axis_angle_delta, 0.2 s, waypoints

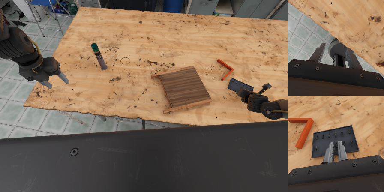R 447 -666 31, 66 -43 -62, -55 -84 0, 12. L 419 350 269, 0 0 -100, 26 -96 0, 60. Base. Camera 112 -4 725, 44 -3 -90, -6 -100 0

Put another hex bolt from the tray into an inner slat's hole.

right position: 0.3 -0.3 -0.3; rotation: 0.23 0.01 0.97 1.1
left position: 0.0 0.0 0.0
base: 0.0 0.0 0.0
